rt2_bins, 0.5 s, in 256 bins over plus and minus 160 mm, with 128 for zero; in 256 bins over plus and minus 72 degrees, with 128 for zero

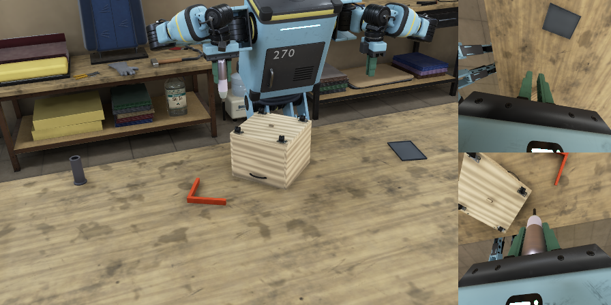R 408 -402 1115, 0 0 -100, 3 -100 0, 32. L 423 163 1065, 0 -1 -100, 99 -13 0, 12. Base. Camera 1842 -778 1622, -85 23 -47, 28 96 -5

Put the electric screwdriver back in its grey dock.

0 128 128 128 128 128 128 255 128 128 128 128 128 128 228 123 85 129
